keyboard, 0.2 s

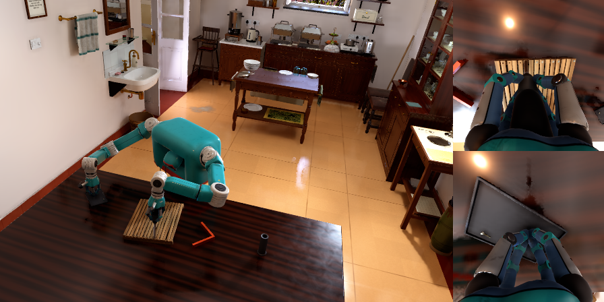R -688 1292 1658, 1 100 -1, -33 2 94, 0, tips 0 -6 124, 7 0 124, 0 5 124, -5 0 124. L -261 1151 1323, -9 99 -10, -76 -14 -64, 22, tips 0 18 122, 20 0 122, 0 -17 122, -15 0 122. Base. Camera 2069, 4 49 87, 100 -8 0

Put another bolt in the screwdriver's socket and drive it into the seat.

R> a1 f3 L> x15
